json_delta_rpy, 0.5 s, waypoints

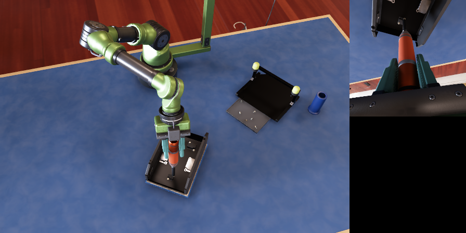R 487 -56 196, 35 -5 -94, 11 99 -1, 35. Camera 962 -178 1086, -55 15 -82, 26 97 0

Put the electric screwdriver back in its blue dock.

{"arm": {"position": {"x": -0.2, "y": 6.4, "z": 75.5}, "rotation": {"roll": 0.0, "pitch": 0.1, "yaw": 1.0}, "grip": 0.00}}
